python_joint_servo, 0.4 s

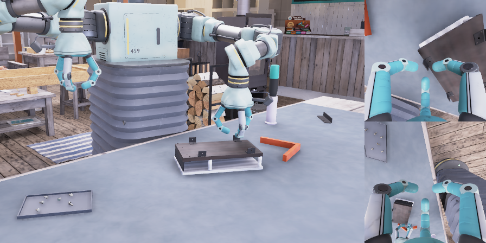R joints 98 69 -83 125 -123 124 47, 374 -333 214, 0 0 -100, -85 53 0, 32, tips 0 -24 133, 21 12 133, -21 12 133. L joints 83 23 -92 87 -128 106 11, 524 97 65, -5 3 -100, 94 -34 -6, 32, tips 0 25 132, 21 -12 133, -21 -12 132. Torso joints 310. Base. Camera 1345 -570 389, -83 49 -26, 50 86 1
right.servo_j([1.707, 1.200, -1.455, 2.189, -2.142, 2.158, 0.812])
right.gripper.move(0.032)
right.move_thumb(0.000, -0.024, 0.133)
right.move_index(0.021, 0.012, 0.133)
right.move_middle(-0.021, 0.012, 0.133)
left.servo_j([1.444, 0.393, -1.599, 1.516, -2.242, 1.848, 0.195])
left.gripper.move(0.032)
left.move_thumb(0.000, 0.025, 0.132)
left.move_index(0.021, -0.012, 0.133)
left.move_middle(-0.021, -0.012, 0.132)
torso.move(0.310)
base.move(0.000, 0.000, 0.000)

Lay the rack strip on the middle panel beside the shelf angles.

right.servo_j([1.710, 1.199, -1.458, 2.177, -2.145, 2.159, 0.799])
right.move_middle(-0.021, 0.012, 0.132)
left.servo_j([1.492, 0.426, -1.593, 1.561, -2.218, 1.885, 0.186])
left.move_thumb(0.000, 0.024, 0.132)
left.move_index(0.021, -0.012, 0.132)
left.move_middle(-0.021, -0.011, 0.132)
